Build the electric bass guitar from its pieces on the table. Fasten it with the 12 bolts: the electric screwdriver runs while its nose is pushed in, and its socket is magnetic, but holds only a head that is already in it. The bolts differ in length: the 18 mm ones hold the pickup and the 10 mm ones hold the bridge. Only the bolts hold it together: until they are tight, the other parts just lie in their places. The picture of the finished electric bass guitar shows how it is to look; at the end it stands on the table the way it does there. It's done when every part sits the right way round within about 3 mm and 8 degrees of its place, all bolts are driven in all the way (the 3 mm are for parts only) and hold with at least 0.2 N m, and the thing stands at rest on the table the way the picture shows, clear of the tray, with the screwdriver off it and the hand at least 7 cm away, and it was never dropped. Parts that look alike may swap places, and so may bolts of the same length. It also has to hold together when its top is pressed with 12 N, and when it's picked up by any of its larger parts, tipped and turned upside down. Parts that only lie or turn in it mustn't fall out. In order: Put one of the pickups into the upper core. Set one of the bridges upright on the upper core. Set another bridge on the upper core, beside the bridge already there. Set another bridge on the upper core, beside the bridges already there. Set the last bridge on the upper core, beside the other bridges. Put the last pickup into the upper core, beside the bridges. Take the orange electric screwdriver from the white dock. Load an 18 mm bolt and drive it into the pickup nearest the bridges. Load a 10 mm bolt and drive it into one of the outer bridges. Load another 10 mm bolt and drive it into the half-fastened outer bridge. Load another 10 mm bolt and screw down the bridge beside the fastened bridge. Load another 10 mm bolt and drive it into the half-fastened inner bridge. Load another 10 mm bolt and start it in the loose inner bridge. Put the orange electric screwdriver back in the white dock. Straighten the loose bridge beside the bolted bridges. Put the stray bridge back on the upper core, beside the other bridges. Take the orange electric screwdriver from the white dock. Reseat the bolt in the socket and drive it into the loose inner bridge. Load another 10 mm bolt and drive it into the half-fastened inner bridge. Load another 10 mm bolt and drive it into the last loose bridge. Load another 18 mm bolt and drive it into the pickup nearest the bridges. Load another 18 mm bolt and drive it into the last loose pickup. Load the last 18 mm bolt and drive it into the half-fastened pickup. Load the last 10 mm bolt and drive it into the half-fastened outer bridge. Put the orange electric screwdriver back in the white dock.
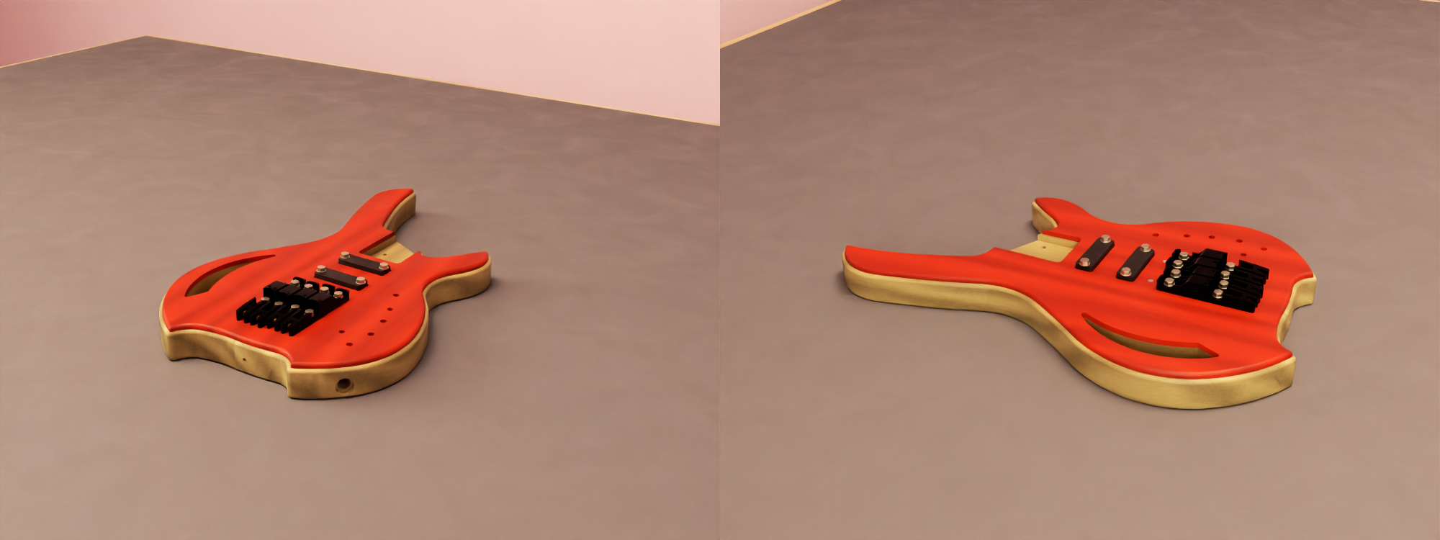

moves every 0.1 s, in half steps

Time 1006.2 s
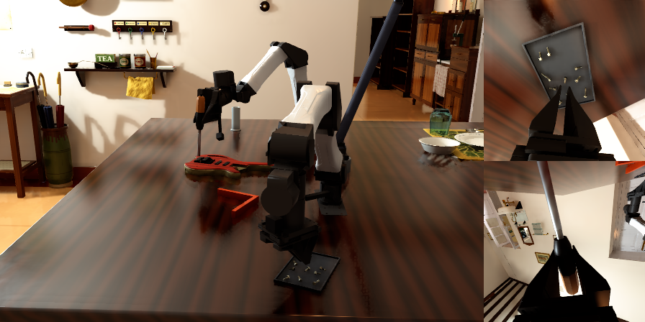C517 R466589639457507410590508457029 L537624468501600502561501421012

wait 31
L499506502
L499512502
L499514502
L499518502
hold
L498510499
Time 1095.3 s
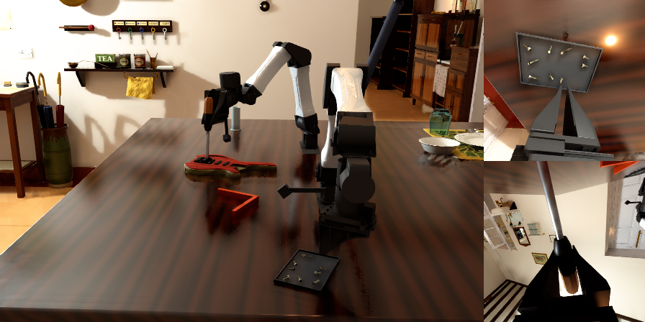C517 R473590636460506408592506461029 L546620470497600500542502591010

L504526483
L499518487
hold
hold
hold
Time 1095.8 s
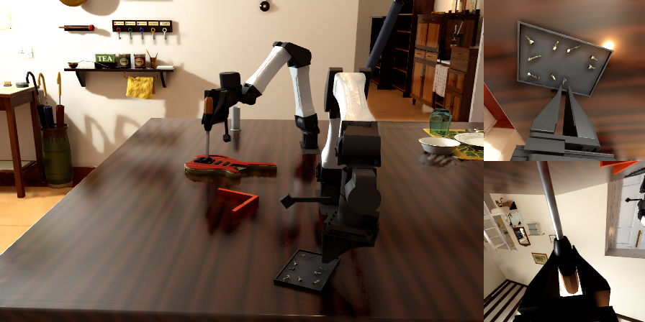C517 R473590636461506408592507461029 L547624469496600500535501594010

hold
hold
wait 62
L497504493
L498508492
L500514493
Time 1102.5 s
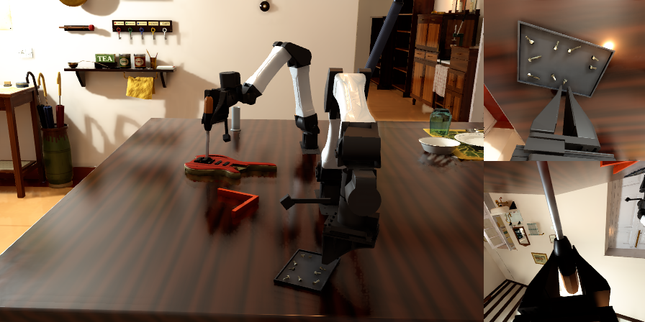C517 R473589636461505408592507461029 L547624468496600501535501594010

L502516494
L501518496
L501520496
L499518494
L497516493
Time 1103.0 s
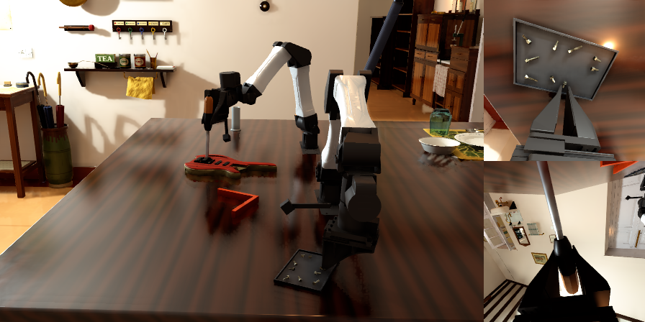C517 R473589636461505408592507461029 L548627468496600501535500594010

L497516493
L498514496
L498512496
hold
L498506496
hold
L499506497499498502500
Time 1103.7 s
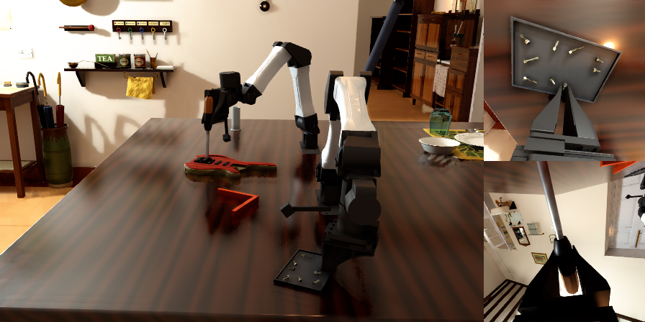C517 R473589636461505408592507461029 L548628468496600501535501594010

hold
hold
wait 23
L499504497500498500500
L499502497
hold
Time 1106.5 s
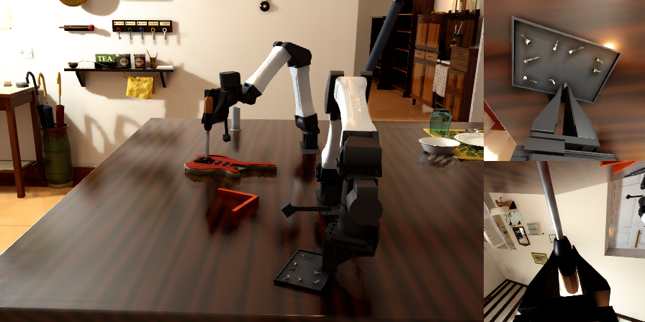C517 R473589636461505408592507461029 L547628468495600501535501594010

L499502497501498503497
hold
L498502499500498500497
hold
L498502499500500500500
hold
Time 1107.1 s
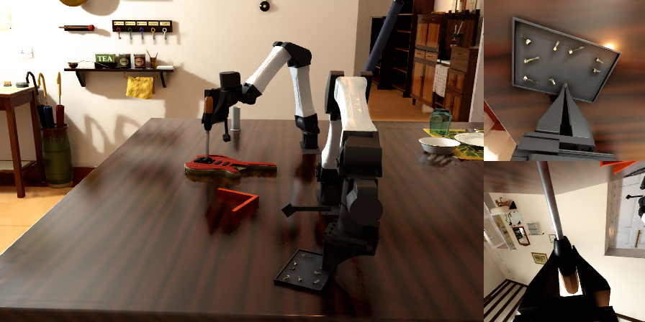C517 R473589636461505408592507461029 L547628468495600501534501594001

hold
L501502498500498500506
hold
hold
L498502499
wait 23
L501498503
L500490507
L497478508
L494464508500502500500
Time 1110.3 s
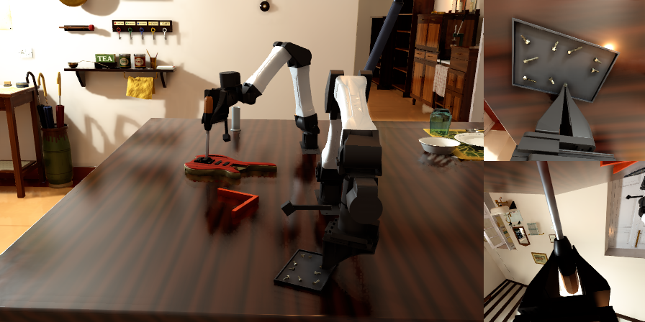C517 R473589636461505408592507461029 L547627469495600500534501594002

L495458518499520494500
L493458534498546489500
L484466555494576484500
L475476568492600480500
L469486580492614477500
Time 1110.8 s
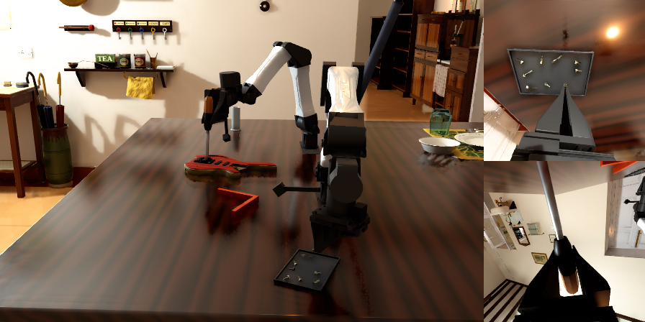C517 R473589636461505408592507461029 L543621476500600498562501579002

L464490584492620477500
L464494584489620478500
L462494583489620478506
L462494583489620478500
L463492581489618478500
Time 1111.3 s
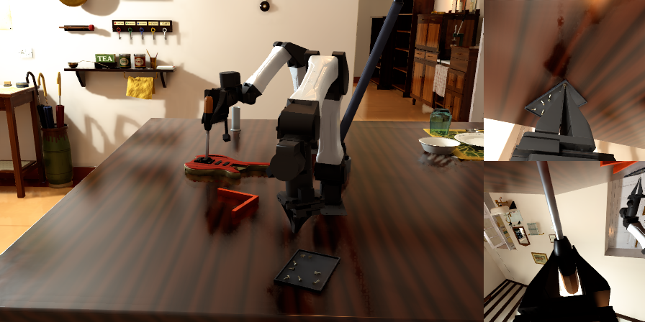C517 R473589636461505408592507461029 L533620494509599491598493520002

L465490583489618478500
L466492584490616476500
L465490585488616475500
L465490585488614475500
L464488584487614474500
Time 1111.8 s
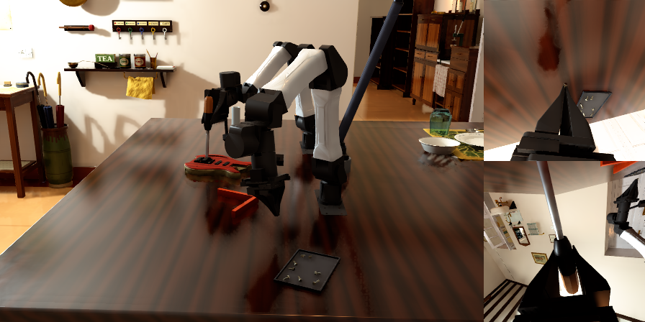C517 R473589636461505408592507461029 L524618514511597479586481453002

L463490581487612474500
L463490581485612473500
L463490581485612473500
L465486585483612471500
L468484588482612470500
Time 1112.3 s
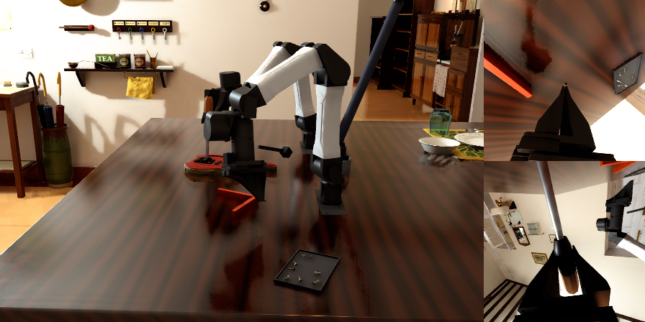C517 R473589636461505408592507461029 L516617532505594467532467411002

L467482589480612469500
L467484589477610470500
L466486591476610468500
L466488591474610467500
L461486592471610468500
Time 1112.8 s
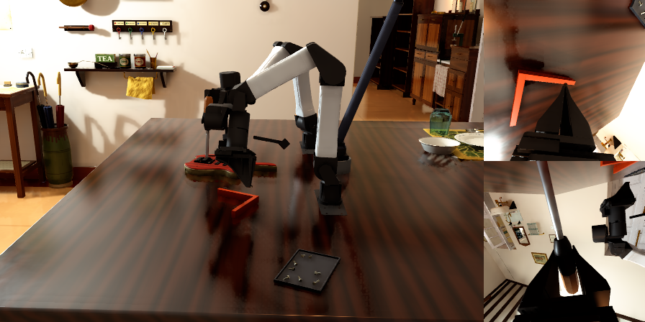C517 R473589636461505408592507461029 L508616553492590457463457418002

L459484594468610468500
L458478595464610471500
L458476600463610472500
R502484497499496504500 L457476604461610475500
R510484492502492501500 L454478609460610477500
